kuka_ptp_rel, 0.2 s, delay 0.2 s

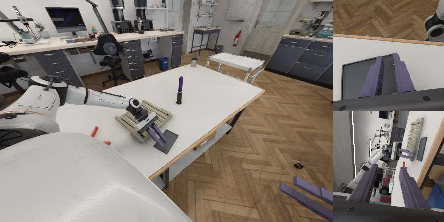R joints 53 64 -80 83 -5 72 -27, 433 -177 980, 0 100 0, 1 0 -100, 46. L joints 68 75 -104 92 142 -52 74, 386 279 815, 3 -73 -68, -100 -3 -2, 21. Torso joints 380. Base. Head 38 42. Camera 135 52 1356, 58 46 -67, 62 -78 0

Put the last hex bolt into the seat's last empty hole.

R: PTP_REL {A1 0.01, A2 -0.04, A3 -0.01, A4 -0.06, A5 -0.01, A6 0.01, A7 0.02}
L: PTP_REL {A1 -0.77, A2 -0.72, A3 0.02, A4 -0.71, A5 0.46, A6 0.42, A7 -0.76}
